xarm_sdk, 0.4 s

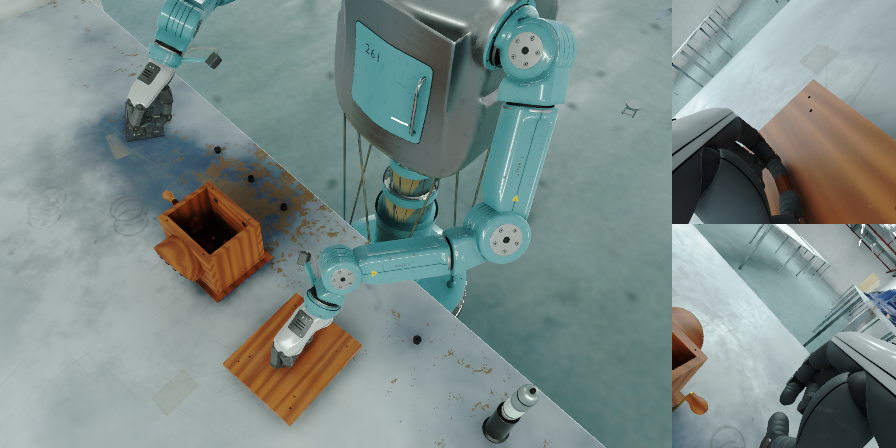R 515 -269 240, 18 4 -98, 97 18 18, 3, tips 18 34 107, 18 60 108, 6 43 74. L 562 207 29, 4 0 -100, -99 -12 -4, 6, tips 18 -32 106, 18 -61 108, 6 -45 63. Base. Camera 802 579 1042, -40 -44 -80, -74 67 1
right.set_servo_cartesian([515.0, -269.0, 240.2, 169.4, -0.1, 100.7])
right.set_gripper_position(26)
right.move_thumb(17.8, 34.0, 106.6)
right.move_index(18.4, 60.4, 107.9)
right.move_middle(6.1, 43.5, 74.4)
left.set_servo_cartesian([561.6, 207.0, 28.7, -177.7, 0.0, -83.2])
left.set_gripper_position(49)
left.move_thumb(17.5, -32.1, 106.3)
left.move_index(17.9, -60.6, 108.3)
left.move_middle(6.4, -44.8, 62.9)
base.move(0.0, 0.0, 0.0)

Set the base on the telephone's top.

right.set_servo_cartesian([514.8, -269.0, 240.4, 169.4, -0.1, 100.7])
right.set_gripper_position(23)
right.move_thumb(17.5, 34.3, 106.6)
right.move_index(18.1, 60.0, 107.7)
right.move_middle(6.0, 43.5, 74.5)
left.set_servo_cartesian([561.4, 206.5, 48.1, -177.6, -0.1, -83.1])
left.set_gripper_position(0)
left.move_thumb(18.8, -43.0, 100.6)
left.move_index(20.3, -47.9, 101.5)
left.move_middle(6.4, -44.1, 63.3)
